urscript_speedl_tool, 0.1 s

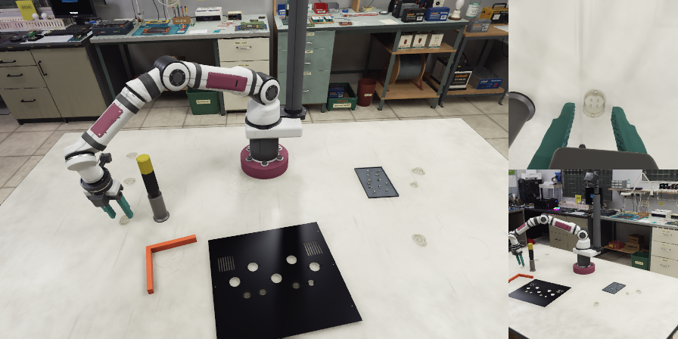R -404 633 613, 1 98 21, -100 0 3, 40. Camera 675, -2 62 78, 100 3 0

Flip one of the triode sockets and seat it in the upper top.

speedl(in_tool([-0.002, 0.001, 0.016, 0.00, 0.00, 0.00]), a=5)
rq_move(129)
